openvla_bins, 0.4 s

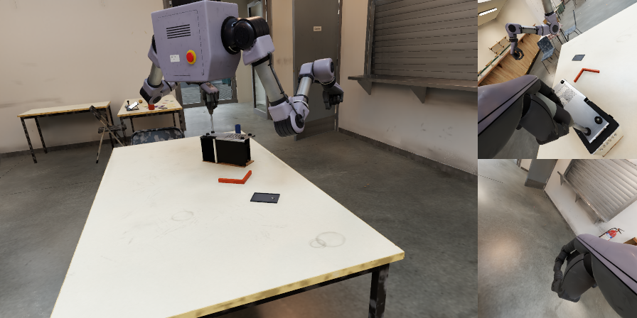R 420 -227 1411, 7 94 33, 62 -31 73, 0, tips 15 41 108, 21 50 109, 5 44 69, -12 41 61, -27 38 56. L -159 -298 1743, 10 94 32, -71 -16 69, 25, tips 15 -21 124, 22 -61 125, 5 -60 125, -12 -43 56, -28 -40 50. Base. Camera 591, -7 -94 -33

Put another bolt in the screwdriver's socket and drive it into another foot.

128 128 128 128 128 128 0 128 128 128 128 128 128 128 128 128 128 128 128 128 128 128 128 128 128 128 128 128 26 128 128 128 128 128 128 128 128 128 128 128 128 128 128 128 128 128 128
